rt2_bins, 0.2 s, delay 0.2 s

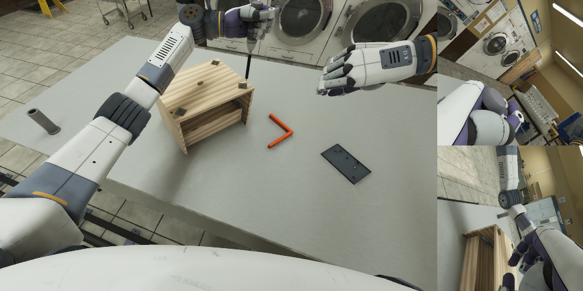R 465 -198 331, 42 38 -82, -30 92 27, 2, tips 18 34 107, 18 60 108, 6 43 74, -10 40 66, -21 39 60. L 635 -97 403, -60 -80 1, -80 60 -6, 0, tips 35 -65 102, 20 -39 67, 5 -38 67, -9 -33 63, -22 -31 60. Base. Camera 123 6 582, 58 5 -81, 8 -100 0

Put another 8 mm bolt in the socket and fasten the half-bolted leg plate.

0 130 119 123 118 146 109 250 128 128 128 128 128 128 128 128 128 128 128 128 128 128 128 128 128 128 128 128 128 255 128 128 128 128 128 128 128 128 128 128 128 128 128 128 128 128 128 128
